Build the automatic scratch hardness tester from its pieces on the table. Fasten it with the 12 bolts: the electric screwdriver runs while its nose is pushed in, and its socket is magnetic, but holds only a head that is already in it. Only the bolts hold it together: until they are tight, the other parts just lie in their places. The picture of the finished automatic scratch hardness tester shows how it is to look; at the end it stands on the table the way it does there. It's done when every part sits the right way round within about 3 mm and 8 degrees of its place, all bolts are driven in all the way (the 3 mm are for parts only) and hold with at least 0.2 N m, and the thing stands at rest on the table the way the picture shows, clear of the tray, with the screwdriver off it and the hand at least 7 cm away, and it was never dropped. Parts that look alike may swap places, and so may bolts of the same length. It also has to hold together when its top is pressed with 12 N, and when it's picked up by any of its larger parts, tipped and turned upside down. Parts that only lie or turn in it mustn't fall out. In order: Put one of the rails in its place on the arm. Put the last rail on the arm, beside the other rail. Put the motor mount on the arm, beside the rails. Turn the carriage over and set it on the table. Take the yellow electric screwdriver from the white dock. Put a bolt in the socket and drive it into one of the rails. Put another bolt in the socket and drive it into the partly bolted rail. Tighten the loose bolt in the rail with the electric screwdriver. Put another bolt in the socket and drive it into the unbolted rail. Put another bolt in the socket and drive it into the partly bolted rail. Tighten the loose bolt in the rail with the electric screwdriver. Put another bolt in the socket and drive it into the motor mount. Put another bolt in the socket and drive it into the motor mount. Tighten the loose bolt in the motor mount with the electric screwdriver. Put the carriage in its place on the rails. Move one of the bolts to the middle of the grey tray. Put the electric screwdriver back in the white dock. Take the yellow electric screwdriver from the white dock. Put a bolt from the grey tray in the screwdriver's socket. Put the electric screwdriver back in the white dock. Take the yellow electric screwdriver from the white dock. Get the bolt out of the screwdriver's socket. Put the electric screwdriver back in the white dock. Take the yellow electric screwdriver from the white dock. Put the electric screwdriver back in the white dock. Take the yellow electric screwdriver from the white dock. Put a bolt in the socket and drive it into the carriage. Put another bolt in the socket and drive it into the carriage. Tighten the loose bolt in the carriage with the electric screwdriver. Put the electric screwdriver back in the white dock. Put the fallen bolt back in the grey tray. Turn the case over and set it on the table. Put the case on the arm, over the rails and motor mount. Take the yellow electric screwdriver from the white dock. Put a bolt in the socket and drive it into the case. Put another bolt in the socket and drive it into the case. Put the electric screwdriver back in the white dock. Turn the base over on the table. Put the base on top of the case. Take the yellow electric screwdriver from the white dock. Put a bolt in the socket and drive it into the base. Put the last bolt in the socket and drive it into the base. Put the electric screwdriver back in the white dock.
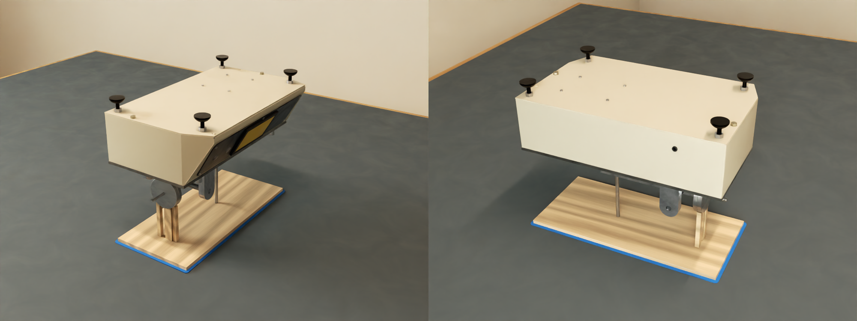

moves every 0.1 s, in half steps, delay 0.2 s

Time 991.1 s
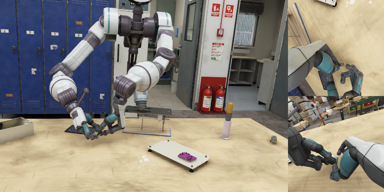C514 R449618537572570505499509400029t524523633i525591635m508554590e366569666 L453614540422563496441425469000t522452653i526436655m508444579e528532634

R486482499
R478470498
R473464495
R474468495
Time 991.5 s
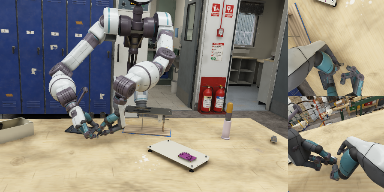C514 R447616537572570505499509400028t524525633i525591635m508554593e365568666 L453614540422563496441425469000t522452653i526436655m508444579e528532634

R482478499
R490486500
R498494500
hold
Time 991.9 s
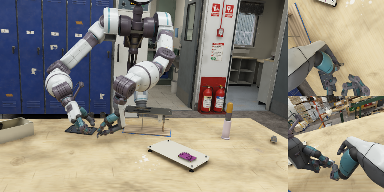C514 R442610536571570505499509400028t524525633i525591635m508554593e361565666 L453614540422563496441425469000t522452653i526436655m508444579e528532634

Lt502491497
hold
hold
hold
